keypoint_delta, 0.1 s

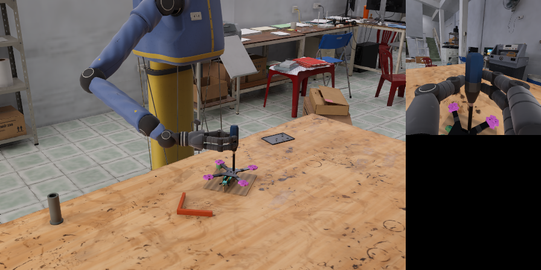R 117 686 1626, 100 -1 -3, -3 -1 -100, 28, tips 0 -26 177, 15 24 177, -15 24 178. Base. Camera 893, 0 38 93, 100 0 0

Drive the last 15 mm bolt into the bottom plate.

R500501500499501485500502515t500524491i500482494m500482494 B500500500
